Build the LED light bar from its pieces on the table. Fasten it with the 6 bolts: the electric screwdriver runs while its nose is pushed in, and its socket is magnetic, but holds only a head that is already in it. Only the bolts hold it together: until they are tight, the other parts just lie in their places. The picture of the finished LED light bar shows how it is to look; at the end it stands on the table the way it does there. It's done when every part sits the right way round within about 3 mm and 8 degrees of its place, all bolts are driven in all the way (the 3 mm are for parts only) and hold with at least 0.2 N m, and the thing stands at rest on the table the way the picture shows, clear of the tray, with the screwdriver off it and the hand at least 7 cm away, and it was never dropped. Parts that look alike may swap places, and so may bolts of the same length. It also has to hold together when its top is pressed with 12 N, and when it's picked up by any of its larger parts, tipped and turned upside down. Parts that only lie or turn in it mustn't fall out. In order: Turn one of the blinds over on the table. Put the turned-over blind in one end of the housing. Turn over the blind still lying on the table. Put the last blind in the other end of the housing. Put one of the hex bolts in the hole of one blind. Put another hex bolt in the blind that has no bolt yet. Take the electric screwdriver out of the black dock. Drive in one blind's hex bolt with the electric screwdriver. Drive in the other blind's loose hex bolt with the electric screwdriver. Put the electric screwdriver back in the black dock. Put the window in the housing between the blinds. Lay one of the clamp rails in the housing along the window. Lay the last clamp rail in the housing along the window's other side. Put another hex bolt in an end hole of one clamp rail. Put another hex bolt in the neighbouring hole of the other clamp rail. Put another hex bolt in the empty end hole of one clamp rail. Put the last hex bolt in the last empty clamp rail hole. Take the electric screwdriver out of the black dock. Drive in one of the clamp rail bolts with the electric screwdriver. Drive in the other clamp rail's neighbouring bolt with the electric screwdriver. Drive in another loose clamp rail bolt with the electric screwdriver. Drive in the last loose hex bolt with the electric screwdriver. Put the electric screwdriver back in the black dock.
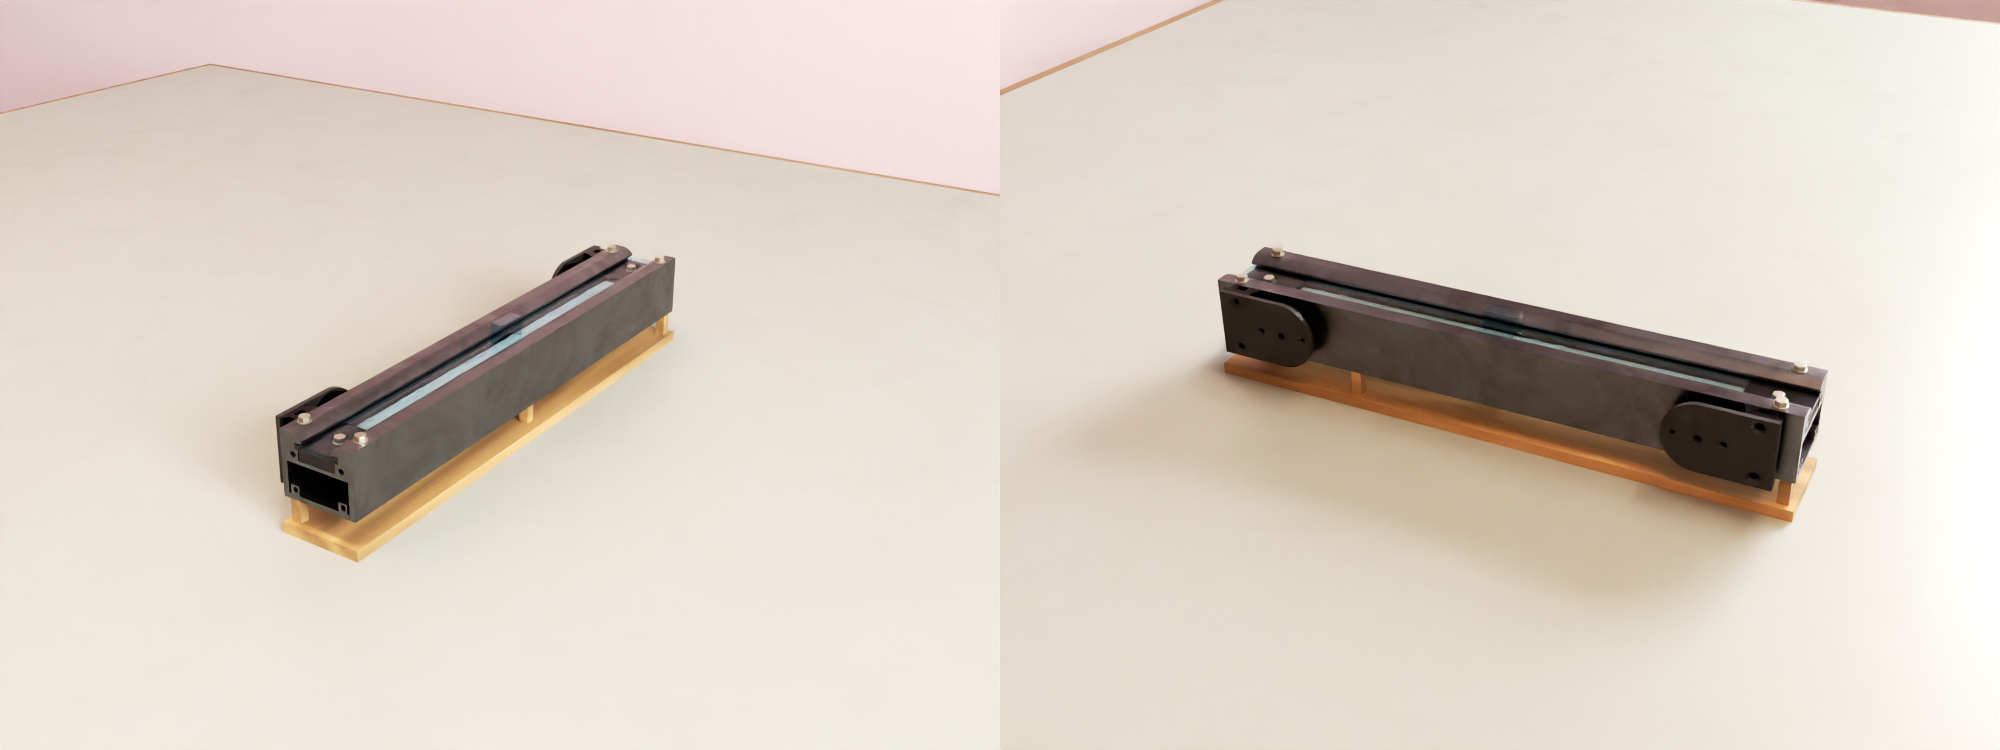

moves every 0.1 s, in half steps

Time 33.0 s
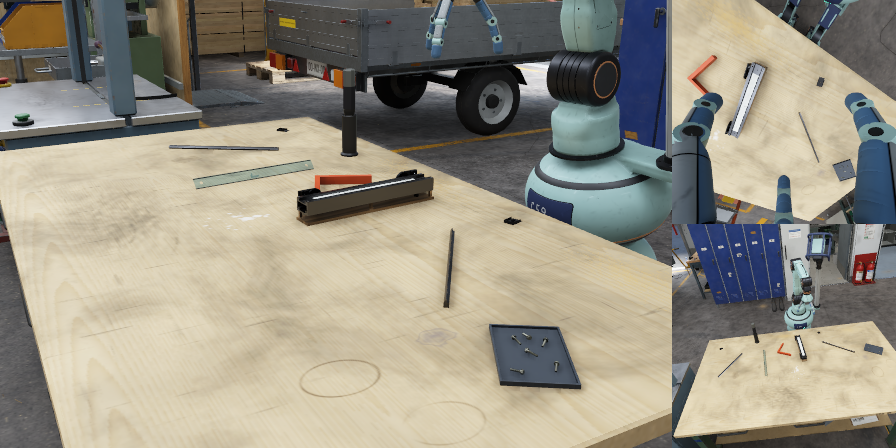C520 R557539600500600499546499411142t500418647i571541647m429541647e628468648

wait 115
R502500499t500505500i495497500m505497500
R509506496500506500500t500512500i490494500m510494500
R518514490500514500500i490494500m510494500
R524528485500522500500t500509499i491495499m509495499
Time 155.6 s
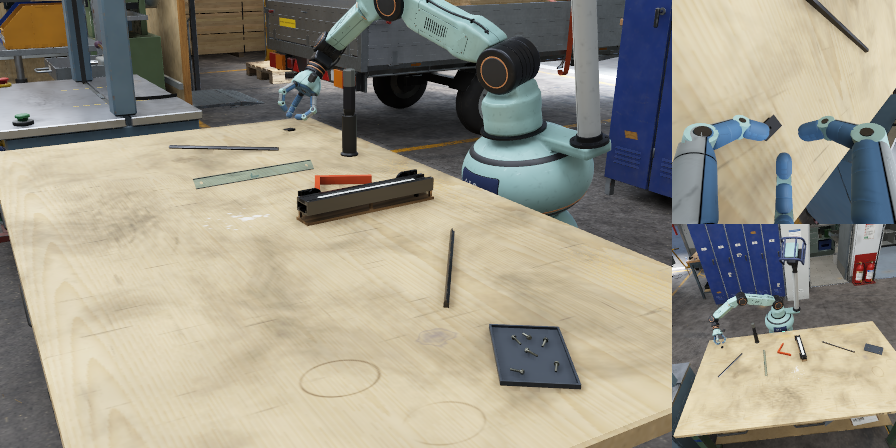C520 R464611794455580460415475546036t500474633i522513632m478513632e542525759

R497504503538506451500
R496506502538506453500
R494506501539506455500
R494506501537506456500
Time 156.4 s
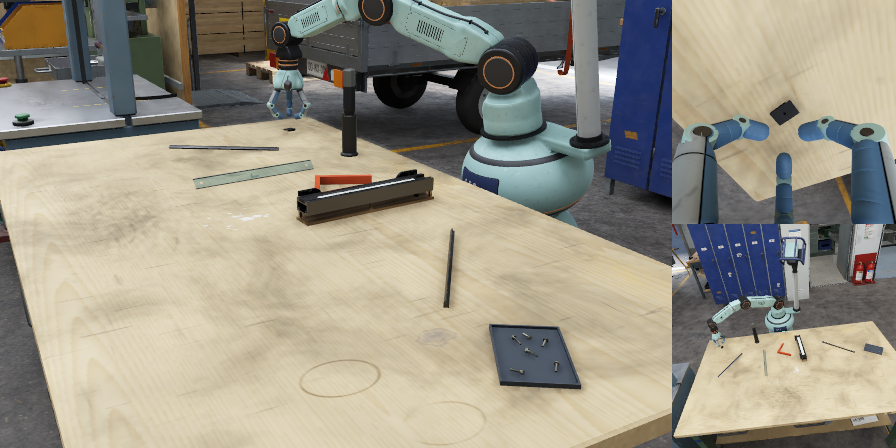C520 R463613796499600500412499547036t500474633i522513632m478513632e531526745

hold
hold
hold
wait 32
R501504497500508500500
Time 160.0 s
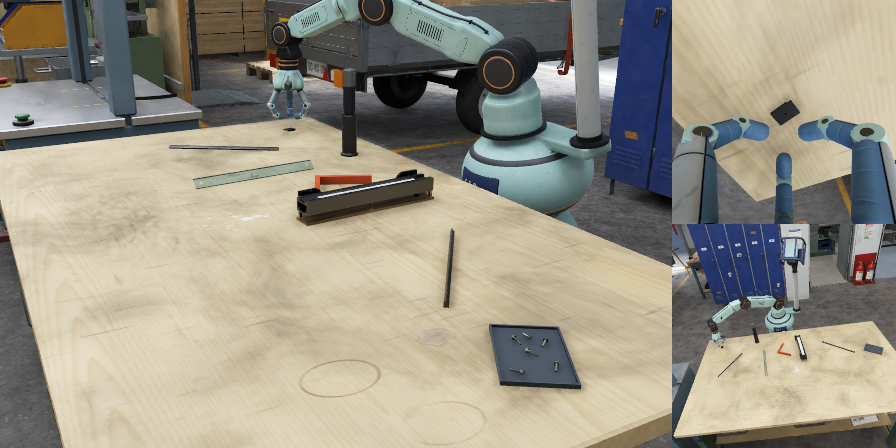C520 R463613795499600500412499547036t500474633i522513632m478513632e531526745

R501506497500518500500
R503506497500534500500
R505506496500546500500
R505508496500552500500
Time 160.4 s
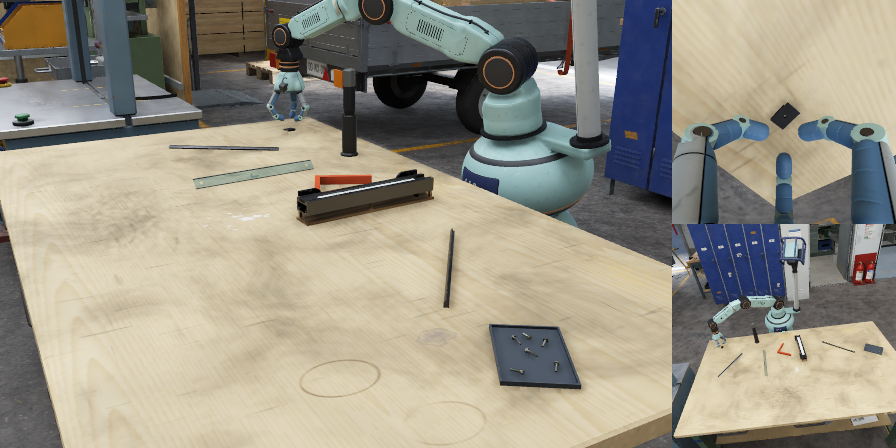C520 R464614795499600500425499566036t500474633i522513632m478513632e531526744

R505512496500554500500
R505514496500556500500
R505512496500556500500
R505510496500552500500
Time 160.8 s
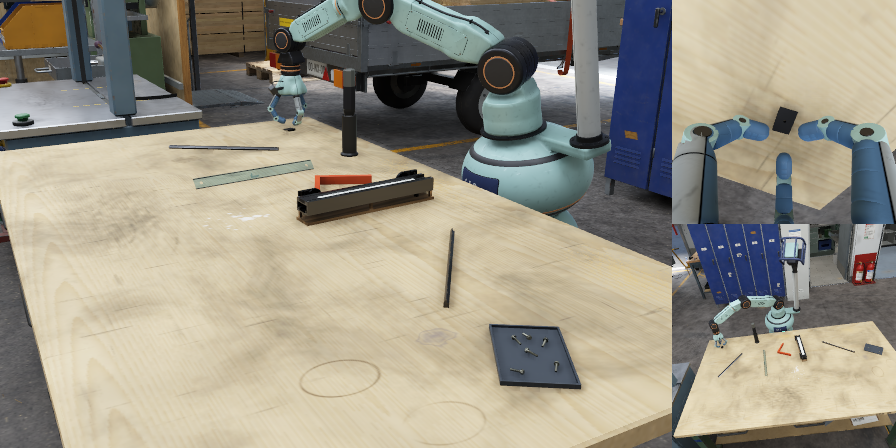C520 R465617794499600500459499591036t500474633i522513632m478513632e531525744

R503510497500546500500
R501510497500534500500
R499510498500518500500
R500506500500506500500
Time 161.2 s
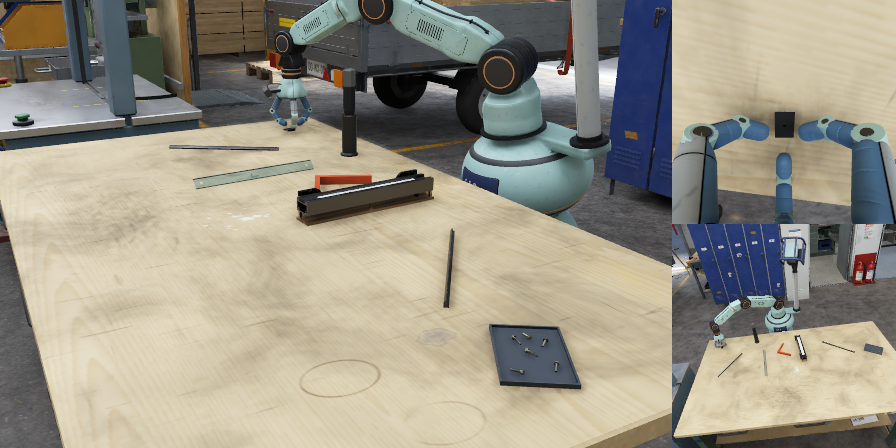C520 R465619793499600500484499599036t500474633i522513632m478513632e531525744

hold
hold
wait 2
R500502500
R499506498
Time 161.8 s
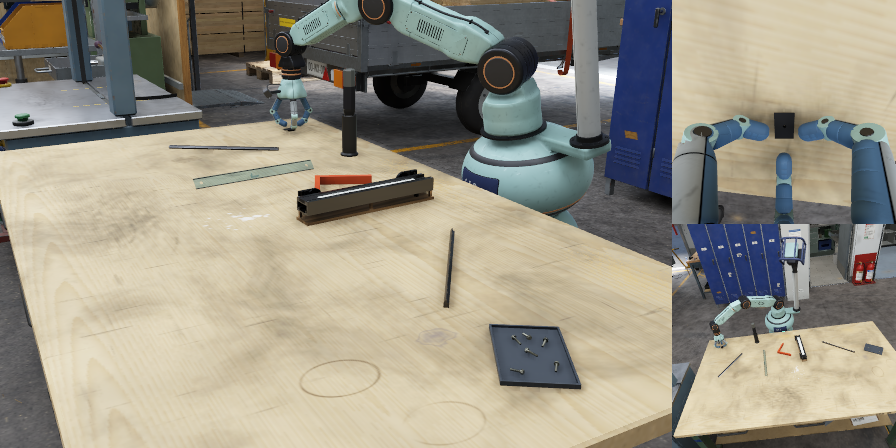C520 R466619793499600500484499599036t500474633i522513632m478513632e531526744

R499510498
R500510500
R500508500
R500506500
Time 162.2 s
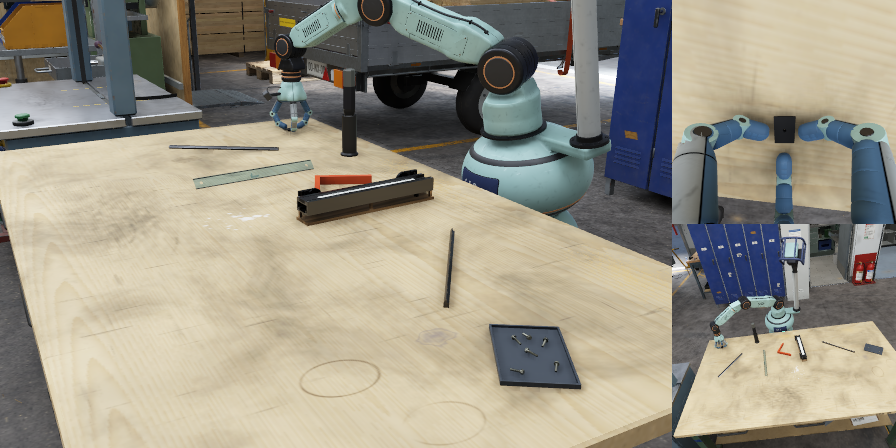C520 R465621793499600500484500599036t500474633i522513632m478513632e530527744

hold
R500504500
R500506500
R500500500
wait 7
R500496500
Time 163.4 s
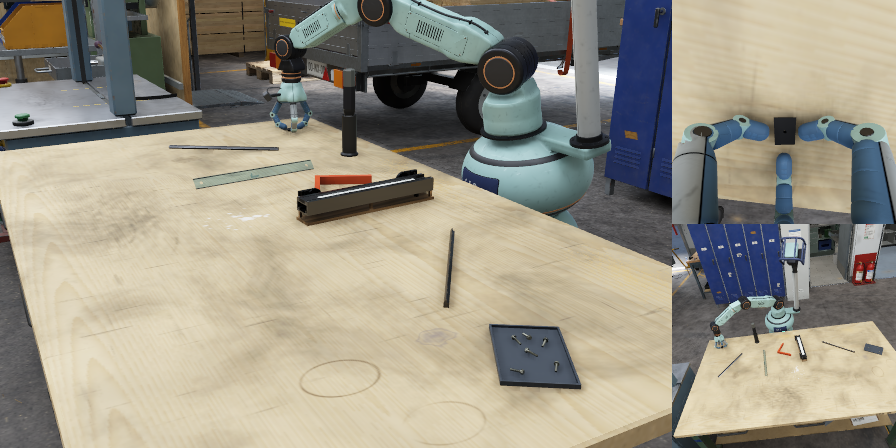C520 R465622793499600500484500599036t500474633i522513632m478513632e530527744

R500494500
hold
hold
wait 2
Rt500506500i496498500m504498500
